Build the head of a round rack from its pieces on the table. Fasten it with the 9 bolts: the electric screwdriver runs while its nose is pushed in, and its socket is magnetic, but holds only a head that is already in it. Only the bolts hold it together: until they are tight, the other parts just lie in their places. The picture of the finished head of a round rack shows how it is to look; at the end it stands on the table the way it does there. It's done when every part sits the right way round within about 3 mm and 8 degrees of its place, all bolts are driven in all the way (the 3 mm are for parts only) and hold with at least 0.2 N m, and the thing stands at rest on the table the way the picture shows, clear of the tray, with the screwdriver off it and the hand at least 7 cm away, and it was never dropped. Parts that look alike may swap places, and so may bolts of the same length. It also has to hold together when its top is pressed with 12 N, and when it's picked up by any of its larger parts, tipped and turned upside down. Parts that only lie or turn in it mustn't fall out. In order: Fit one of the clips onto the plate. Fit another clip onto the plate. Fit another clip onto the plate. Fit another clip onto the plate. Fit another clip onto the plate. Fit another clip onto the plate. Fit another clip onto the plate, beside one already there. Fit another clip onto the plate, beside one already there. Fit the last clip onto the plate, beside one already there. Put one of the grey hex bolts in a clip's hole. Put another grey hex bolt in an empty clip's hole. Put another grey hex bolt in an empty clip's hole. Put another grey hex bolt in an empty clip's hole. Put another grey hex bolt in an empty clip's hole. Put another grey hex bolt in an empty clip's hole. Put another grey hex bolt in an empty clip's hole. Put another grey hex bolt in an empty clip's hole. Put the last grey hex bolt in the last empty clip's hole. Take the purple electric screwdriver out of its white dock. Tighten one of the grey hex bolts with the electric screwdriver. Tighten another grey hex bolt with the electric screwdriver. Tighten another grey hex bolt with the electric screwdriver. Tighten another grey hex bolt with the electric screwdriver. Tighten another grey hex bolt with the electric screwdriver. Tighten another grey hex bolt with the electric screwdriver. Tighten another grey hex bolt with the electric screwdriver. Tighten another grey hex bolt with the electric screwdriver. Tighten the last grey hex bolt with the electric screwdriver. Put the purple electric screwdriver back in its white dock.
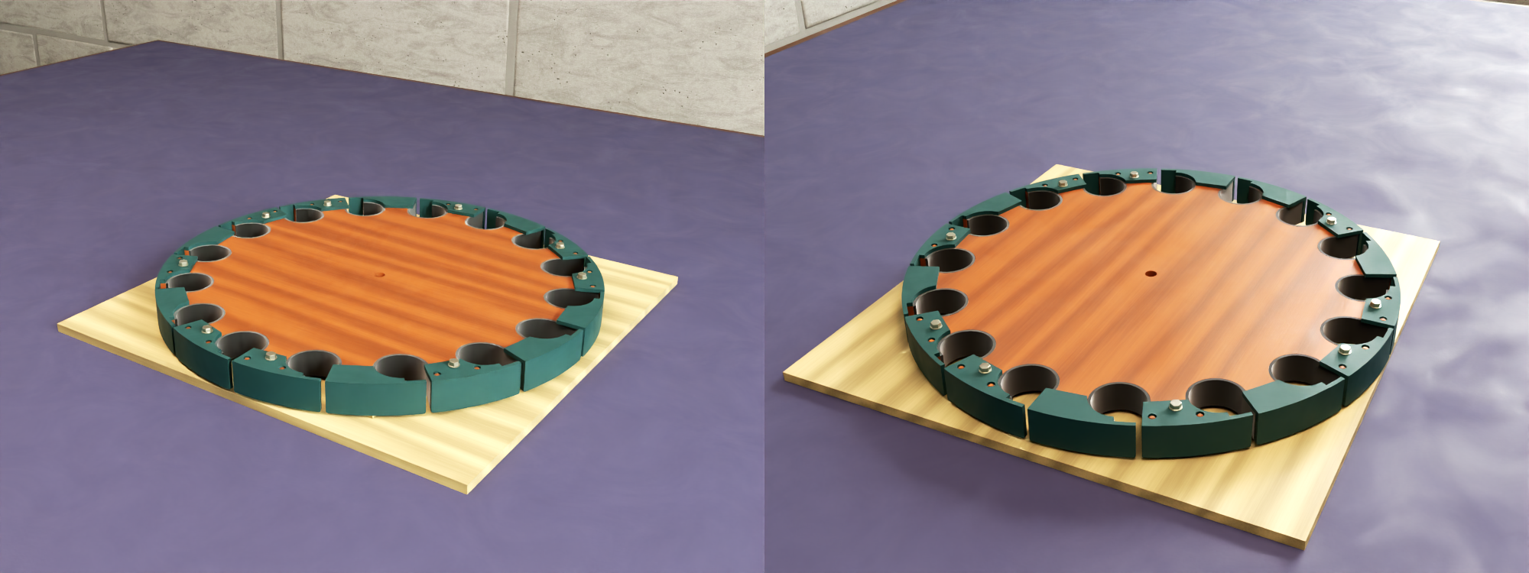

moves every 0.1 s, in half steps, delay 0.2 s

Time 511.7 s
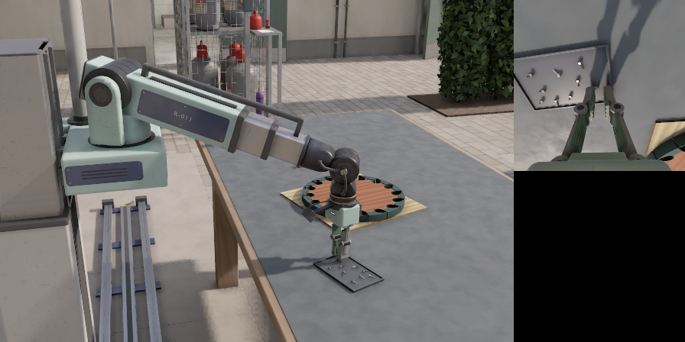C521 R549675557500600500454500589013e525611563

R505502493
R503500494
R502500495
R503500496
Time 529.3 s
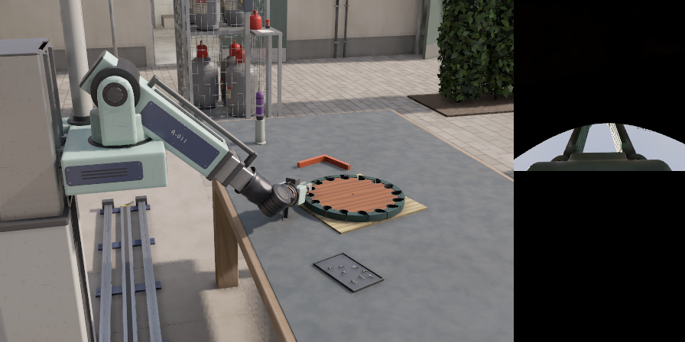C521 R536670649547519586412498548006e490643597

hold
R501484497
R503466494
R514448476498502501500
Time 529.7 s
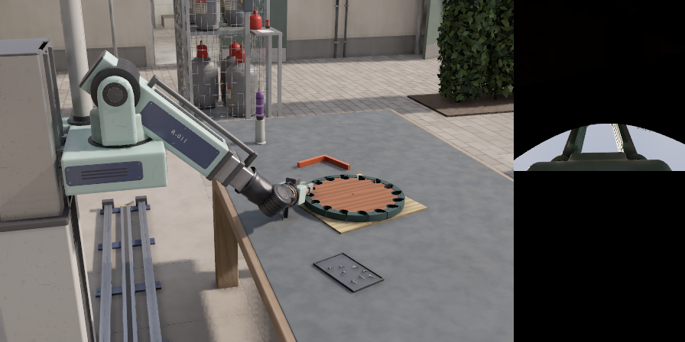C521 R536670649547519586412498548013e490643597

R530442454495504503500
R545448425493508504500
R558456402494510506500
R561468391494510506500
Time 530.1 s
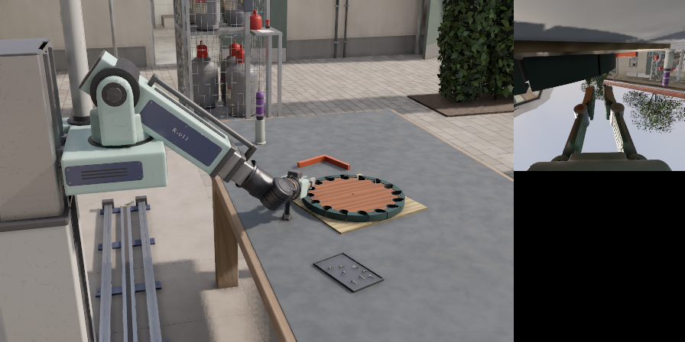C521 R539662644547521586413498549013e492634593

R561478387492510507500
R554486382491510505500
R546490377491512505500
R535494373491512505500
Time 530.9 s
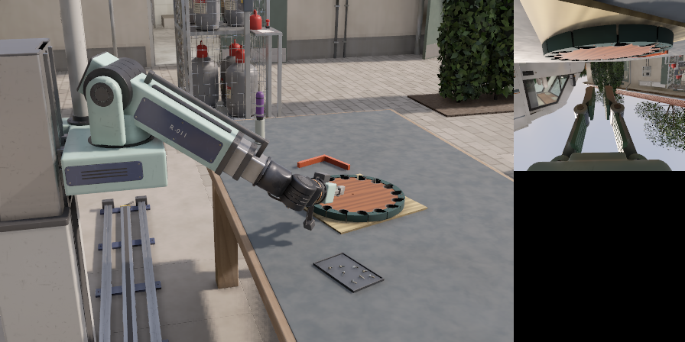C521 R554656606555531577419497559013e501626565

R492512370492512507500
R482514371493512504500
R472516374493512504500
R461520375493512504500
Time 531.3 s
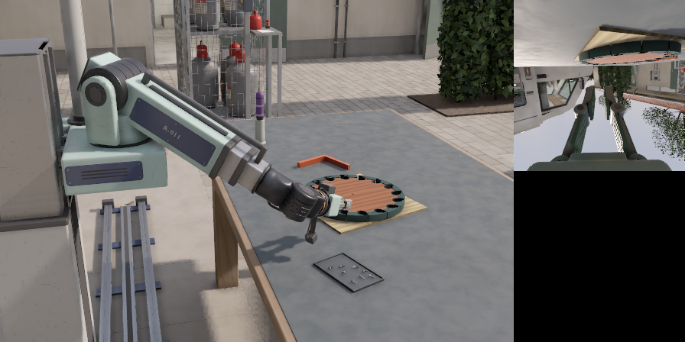C521 R554657584559536572423497564013e499625550

R454524379493512504500
R450532384493512504500
R451538390493512504500
R457548405493510504500
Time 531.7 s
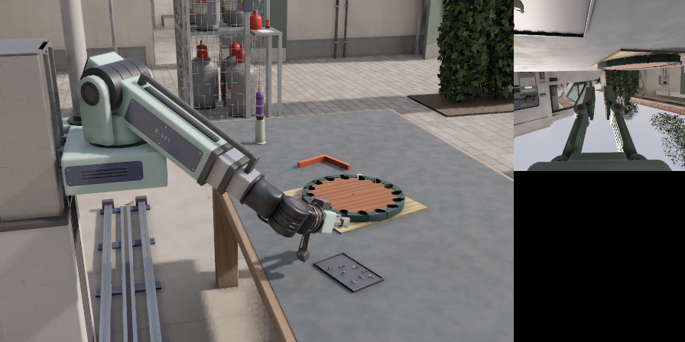C521 R548660564563540566428498570013e491626536

R464556422495508503500
R474558448496506502500
R484554470
R493538488
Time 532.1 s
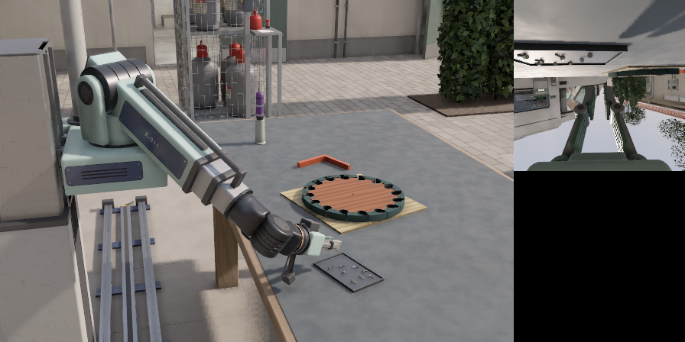C521 R541668548566543561432499574013e485632526

hold
hold
hold
R500500500
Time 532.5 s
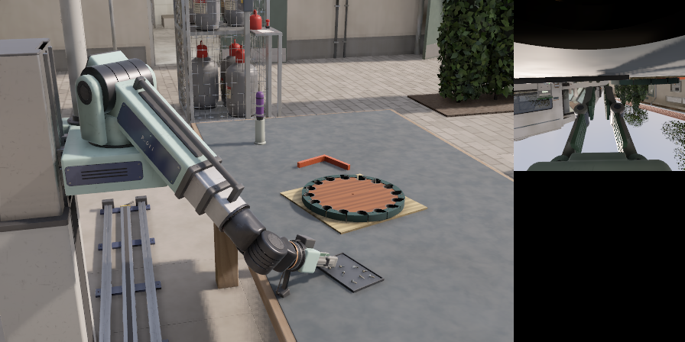C521 R540674546567543560433500574013e485636525

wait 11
R500502500499496498500
R503506501499490498500
R503508501499490498500
R504510500
R500510500
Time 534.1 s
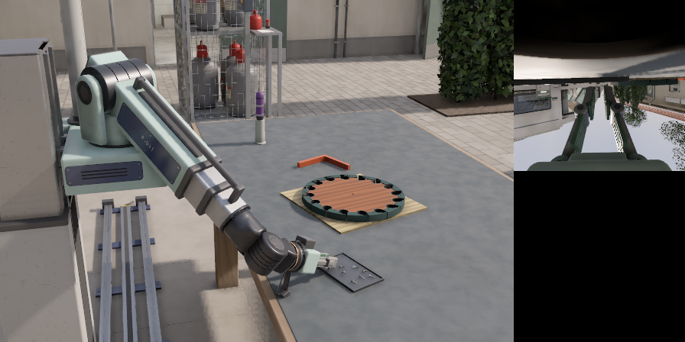C521 R540674546565543562431500572013e486637524

R500510500
R500508500
R500504500500500500487
R500502500
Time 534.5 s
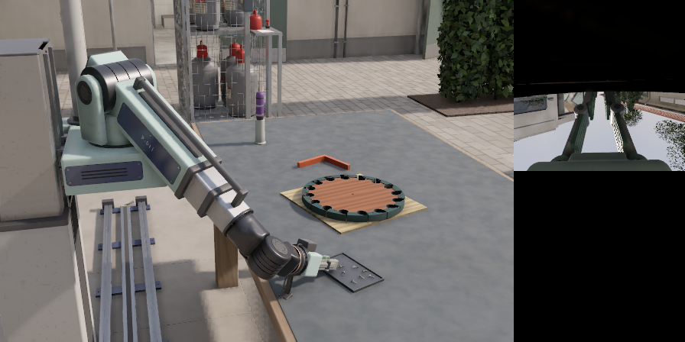C521 R540676546564543563430501571013e486638524

hold
hold
hold
hold
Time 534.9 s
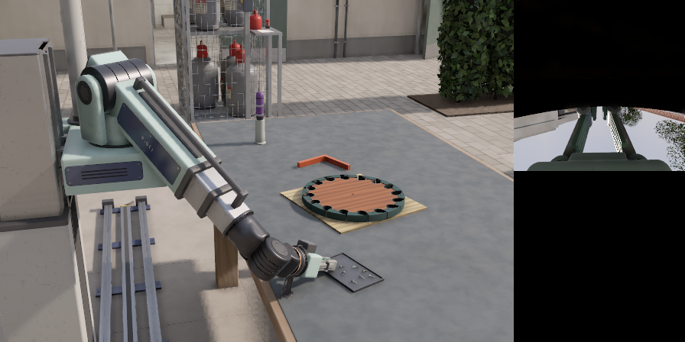C521 R540676546564543563430501571006e486638523

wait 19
R500494500
R501476502498500501500
R508458510495500503500
R524444523485498510500
R544442538476498515500
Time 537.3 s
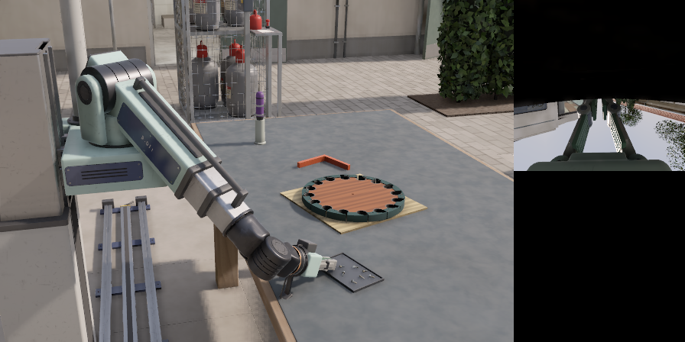C521 R540674546564544563430501571006e487635524

R561446549468498520500
R568450558462498523500
R570456569462496526500
R569460576460496527500
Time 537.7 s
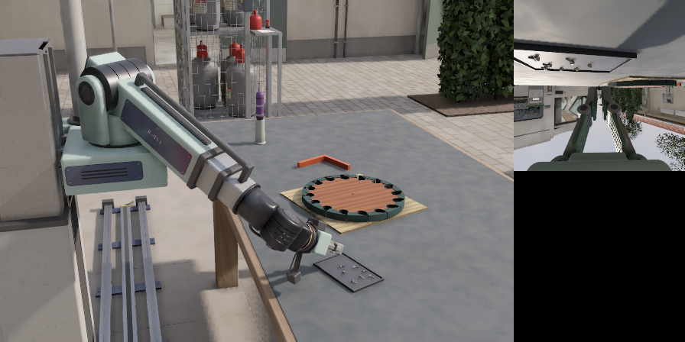C521 R547666552558558557428504570006e496620534

R565462581462494526500
R559466586462494526500
R551472593463494527500
R541478600463494527500
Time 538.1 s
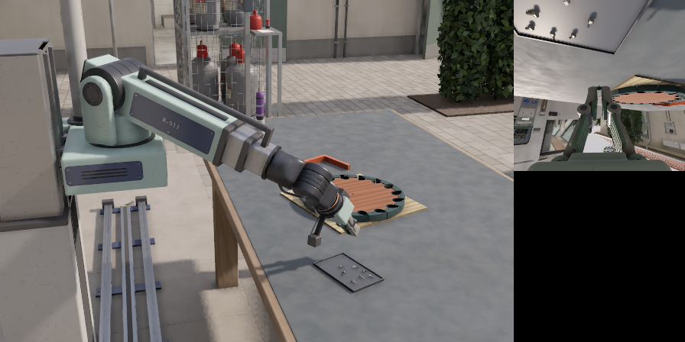C521 R558659564546578543425508566006e511606551

R527484604463492527500
R515486606462492530500
R501490606463492532500
R491494608461492533500
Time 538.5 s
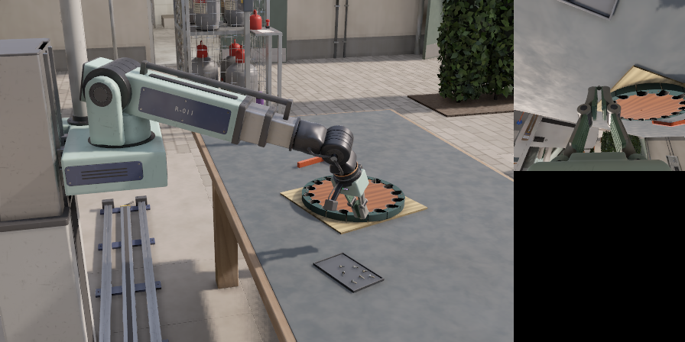C521 R565656580531591526421509561006e523598573

R476504611462490535500
R469510613460490536500
R462518614459490538500
R460528606461490537500
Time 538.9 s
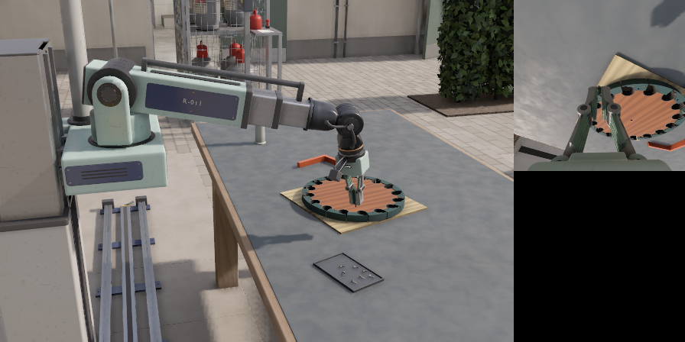C521 R563655598512599506417507555006e532595597

R463542591465492533500
R469552567475494525500
R481554540485496515500
R490548519
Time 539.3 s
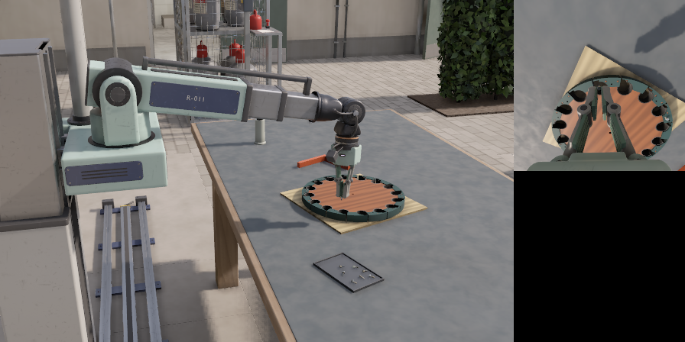C521 R557660615493598484413501550006e537601621

R497530506499500503500
hold
hold
hold
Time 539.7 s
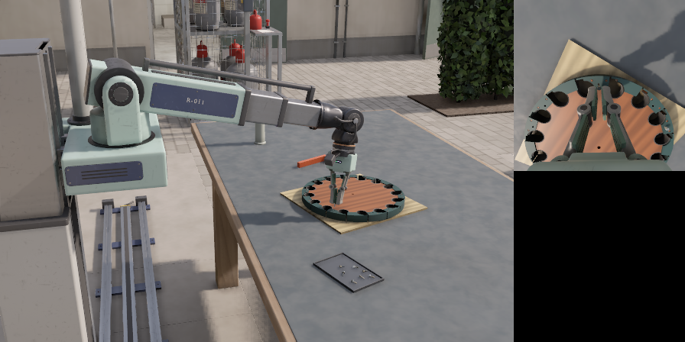C521 R555667619488597479413499549006e538607624

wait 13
R499502498
R501508497499500498500
R501510497
hold
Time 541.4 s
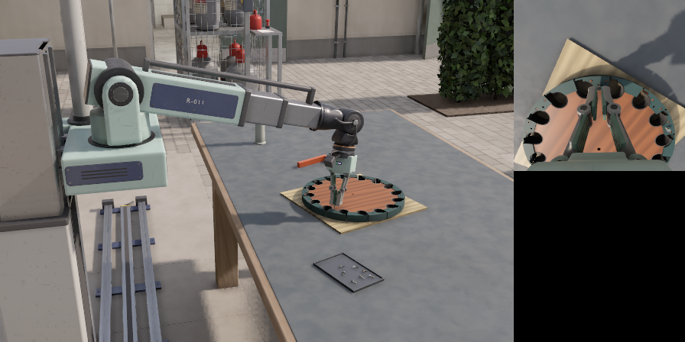C521 R555668619488597480413499549006e538607624

R500508500
R500510500
R500512500
hold
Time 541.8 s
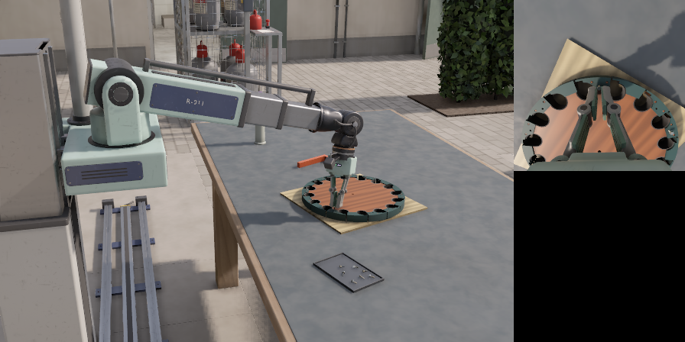C521 R555669618489597479413500549006e538608624

hold
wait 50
R500500500500500500514
R500500500500500500507
hold
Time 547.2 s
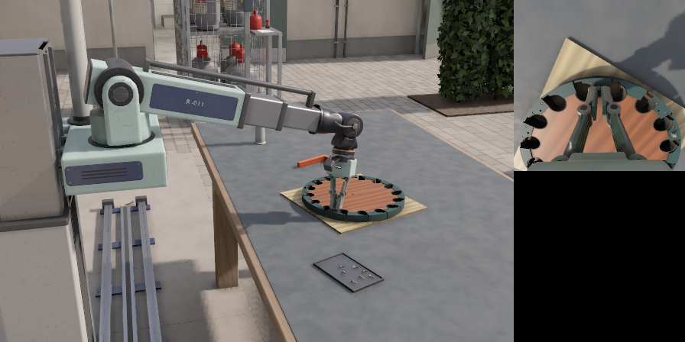C521 R555670618489597479413500549006e538609624

hold
hold
hold
hold
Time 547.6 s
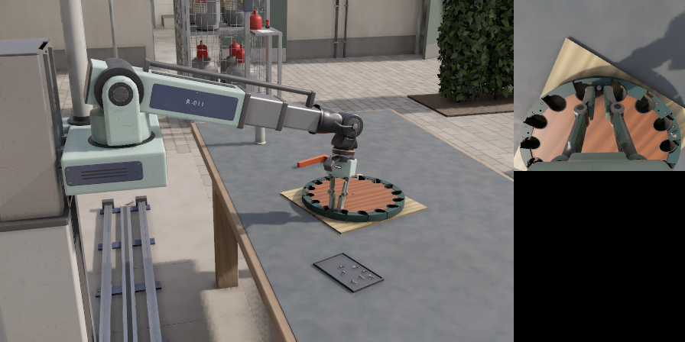C521 R555670618489597479413500549013e538609624

R502488499
R504468495501500497500
R516452480505504488500
R532444455512512473500
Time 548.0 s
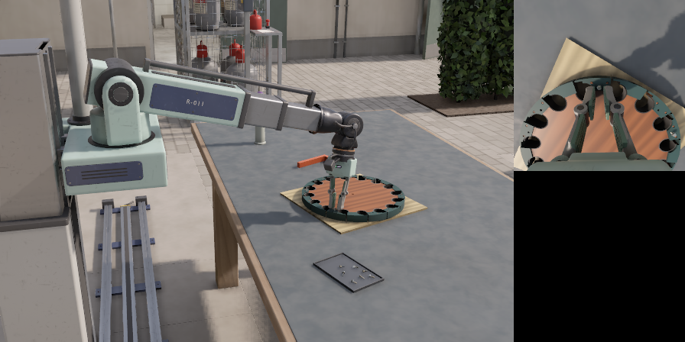C521 R555669618489597479413500549013e538608624

R545448425521520459500
R553458400527526449500
R551470385531528444500
R546482381533528443500
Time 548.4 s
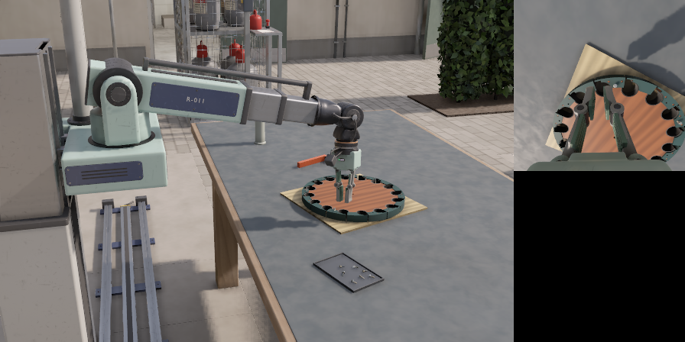C521 R562660608506599489419511557013e534599610

R533490377534528445500
R519496373536526449500
R501500374537524450500
R487506377536524453500
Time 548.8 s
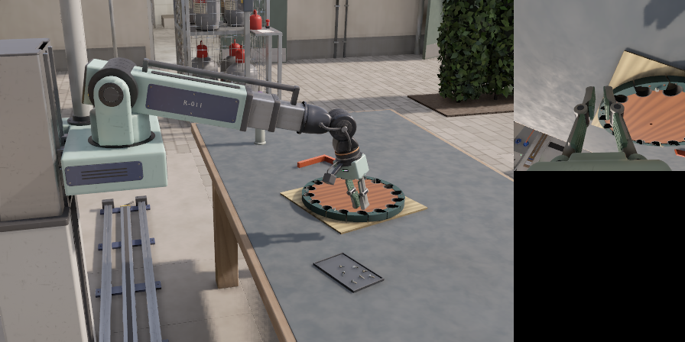C521 R568658589535593505434521572013e523600586

R470510387537522455500
R456516394537520459500
R445520405536518462500
R440524416535516465500
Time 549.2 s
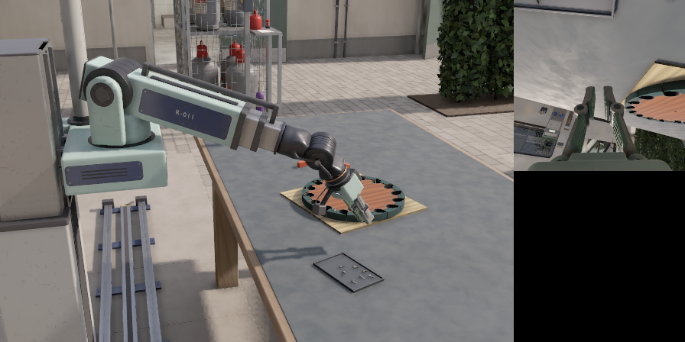C521 R564659570559579518449519584013e507607565

R439530422535514465500
R438534424538514465500
R441540430536512466500
R446546439534510470500
